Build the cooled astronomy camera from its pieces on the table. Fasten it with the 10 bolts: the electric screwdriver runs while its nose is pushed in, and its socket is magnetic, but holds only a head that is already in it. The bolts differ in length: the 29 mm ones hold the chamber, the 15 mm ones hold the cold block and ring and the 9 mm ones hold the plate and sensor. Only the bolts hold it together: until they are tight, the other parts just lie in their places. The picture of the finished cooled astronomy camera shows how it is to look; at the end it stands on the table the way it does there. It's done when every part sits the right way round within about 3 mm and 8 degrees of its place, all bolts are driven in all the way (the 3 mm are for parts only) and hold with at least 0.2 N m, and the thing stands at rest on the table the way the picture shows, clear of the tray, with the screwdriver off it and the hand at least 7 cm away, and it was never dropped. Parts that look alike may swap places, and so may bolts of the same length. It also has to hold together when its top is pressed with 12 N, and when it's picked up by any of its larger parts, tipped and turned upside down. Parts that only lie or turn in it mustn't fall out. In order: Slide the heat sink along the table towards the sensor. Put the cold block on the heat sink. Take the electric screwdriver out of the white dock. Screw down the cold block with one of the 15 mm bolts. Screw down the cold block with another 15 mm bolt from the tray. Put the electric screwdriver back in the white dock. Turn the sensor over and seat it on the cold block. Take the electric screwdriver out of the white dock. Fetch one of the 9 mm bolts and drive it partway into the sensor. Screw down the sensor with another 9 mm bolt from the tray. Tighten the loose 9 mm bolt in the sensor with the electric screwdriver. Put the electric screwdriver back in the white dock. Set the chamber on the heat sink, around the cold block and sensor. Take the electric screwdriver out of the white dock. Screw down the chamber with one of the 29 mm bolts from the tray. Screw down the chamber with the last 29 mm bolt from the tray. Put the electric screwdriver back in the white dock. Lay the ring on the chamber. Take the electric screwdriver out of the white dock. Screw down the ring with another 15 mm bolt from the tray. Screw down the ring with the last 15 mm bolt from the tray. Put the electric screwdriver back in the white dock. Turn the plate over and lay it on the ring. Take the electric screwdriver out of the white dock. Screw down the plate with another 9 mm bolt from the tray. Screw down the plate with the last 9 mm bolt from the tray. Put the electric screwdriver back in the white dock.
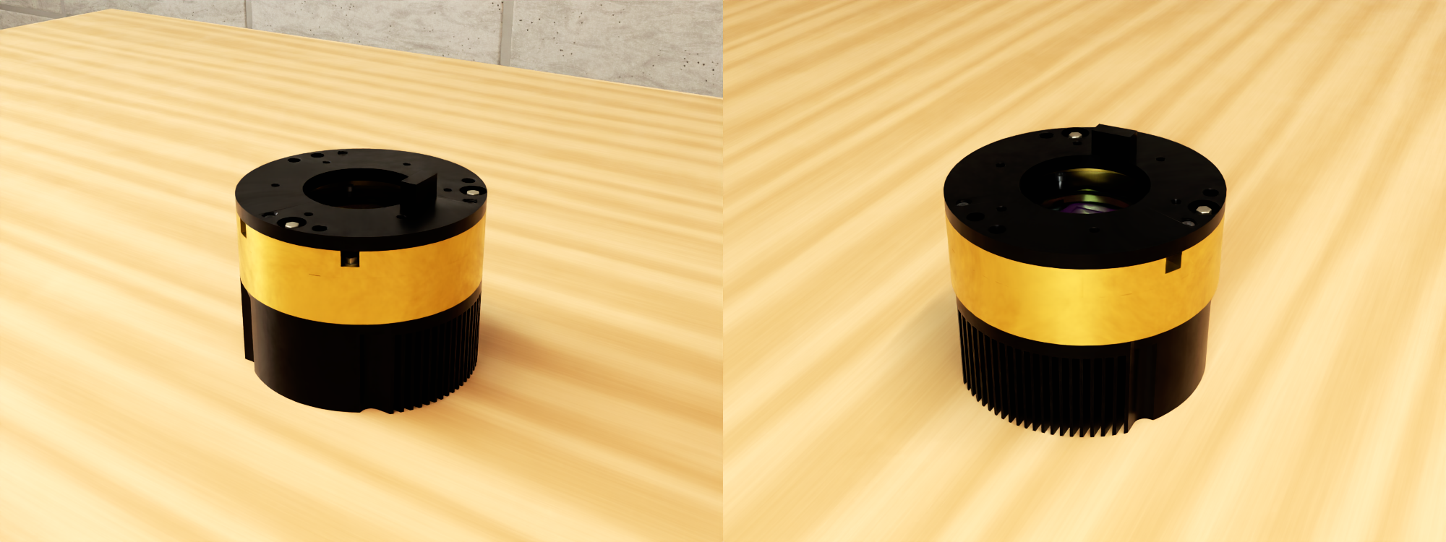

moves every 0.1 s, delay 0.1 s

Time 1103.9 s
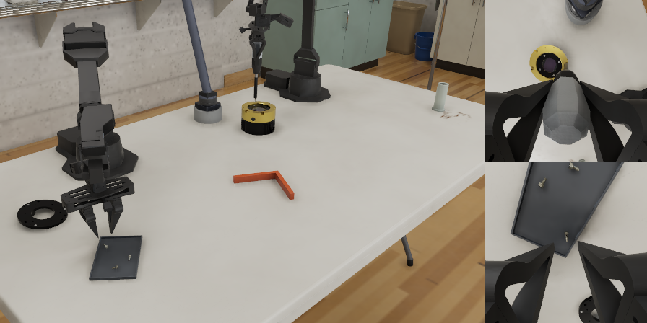C527 R426668488501600500415501447030 L511620674498600498498502600033

hold
hold
hold
hold
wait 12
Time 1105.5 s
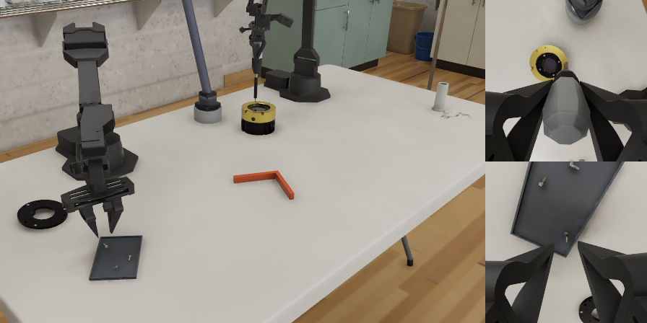C527 R426668488501600500415501447030 L511620674498600498498502600033

hold
L501484503
L502485503
L502486503
hold
L502485503
hold
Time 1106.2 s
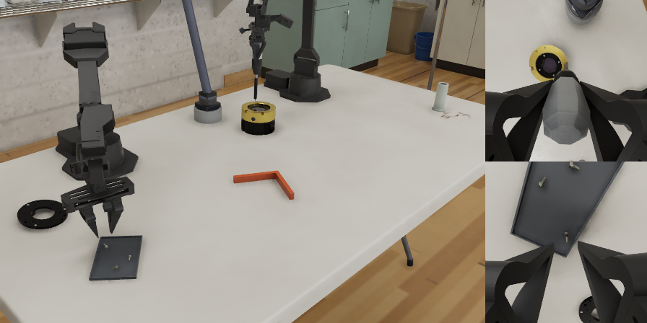C527 R426668488501600500415501447030 L511620674498600498498502600033

hold
hold
hold
hold
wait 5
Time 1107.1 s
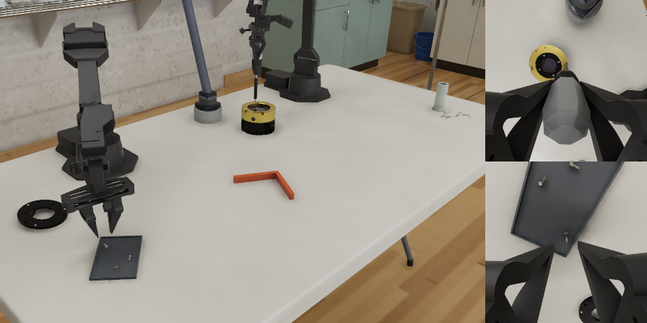C527 R426668488501600500415501447030 L511620674498600498498502600033

hold
hold
hold
hold
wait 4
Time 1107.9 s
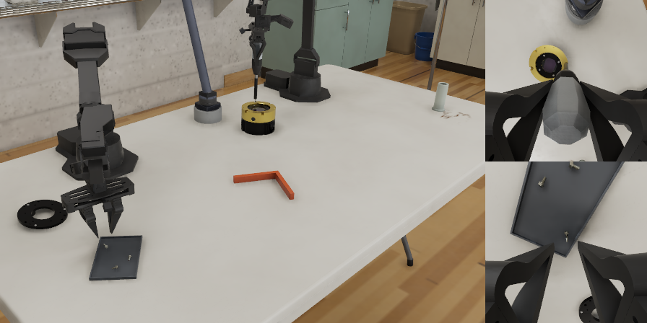C527 R426668489501600500415501447030 L511620674498600498498502600033

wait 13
L502484502
L502485502
hold
L502486502
L503487502
hold
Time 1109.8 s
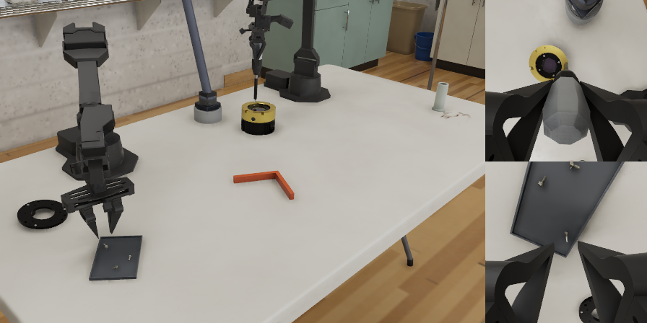C527 R426668489501600500415501447030 L511621674497600498498502600033

L503486502
hold
hold
hold
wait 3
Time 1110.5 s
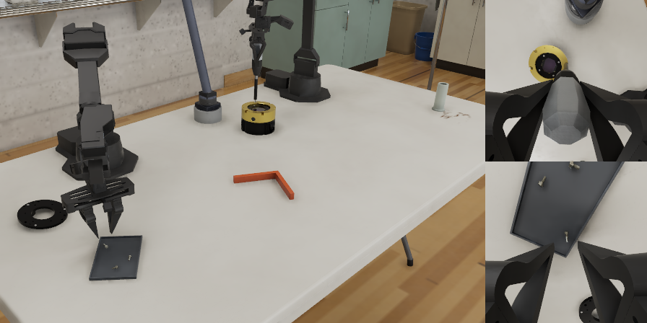C527 R426669489501600500415501447030 L511621675497600497498503600033

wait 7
L502482502
L501480502
L501479502
hold
hold
hold
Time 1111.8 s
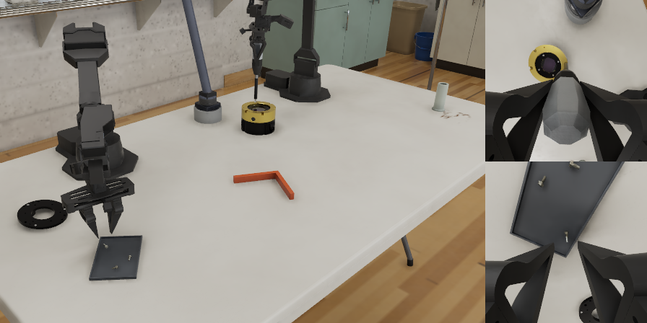C527 R426669489501600500415501447030 L512620675498600498498502600033

hold
hold
hold
hold
hold
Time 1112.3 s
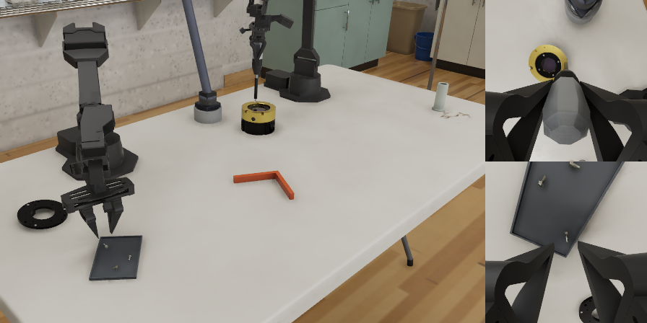C527 R426669489501600501415501447030 L512620675497600498498502600033

hold
hold
hold
hold
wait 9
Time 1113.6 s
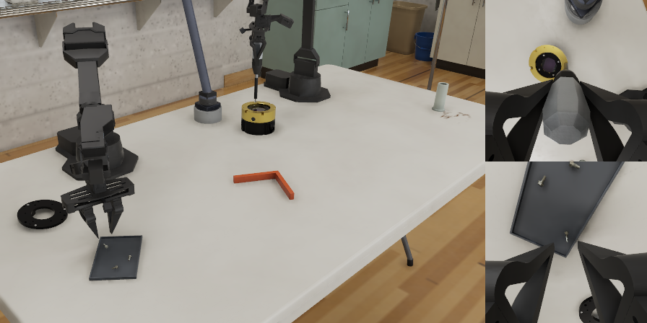C527 R426669489501600501415501447030 L512620675497600498498502600033

hold
hold
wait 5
L501485502
L501487502
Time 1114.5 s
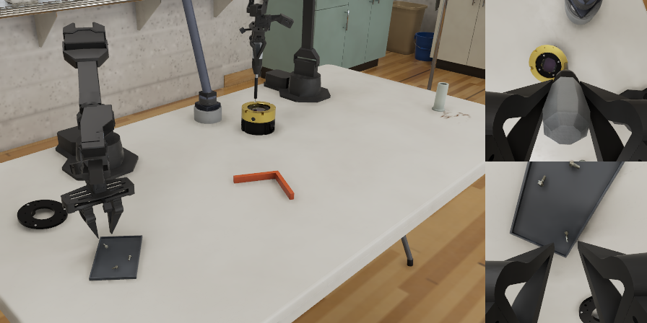C527 R426669489501600501415501447030 L512620675497600498498502600033

L501488503
hold
L501488503
L501487502
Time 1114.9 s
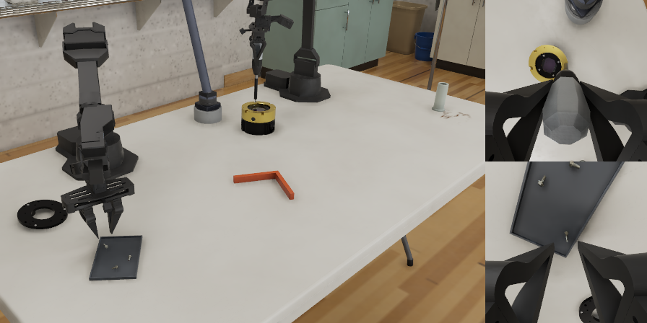C527 R426669489501600501415501447030 L511621675497600498498502600033

L501487501
L501487501
hold
hold
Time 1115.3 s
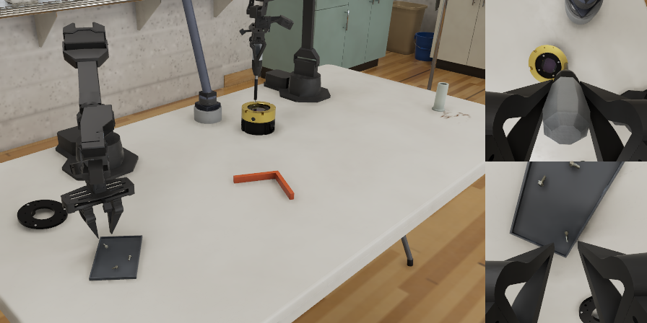C527 R426669489501600501415501447030 L511621675497600497498503600033

hold
hold
hold
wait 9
L501484501
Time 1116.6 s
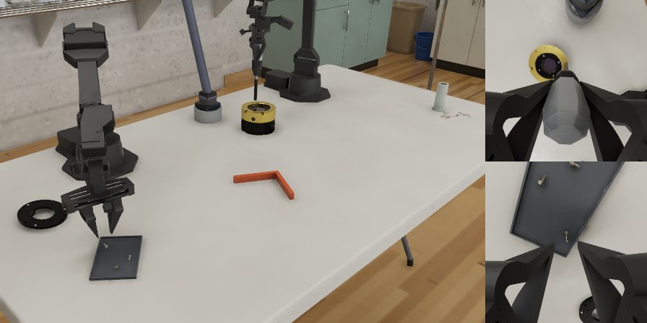C527 R426669489501600501415501447030 L511621675497600497498503600033

L501482501
L501480501
L501479501
hold
hold
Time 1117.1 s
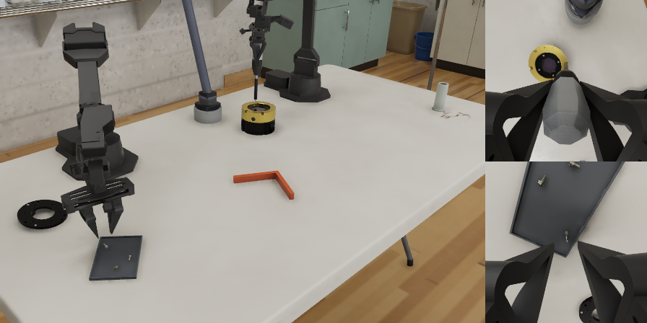C527 R426669489501600501415501447030 L512621675497600497498502600033

hold
hold
hold
hold
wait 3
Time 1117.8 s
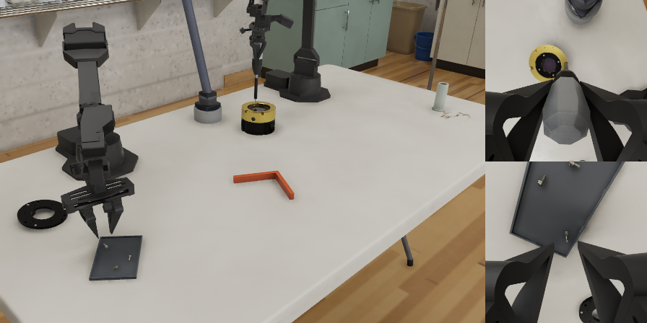C527 R426669489501600501415501447030 L512620675497600497498503600033

hold
hold
hold
hold
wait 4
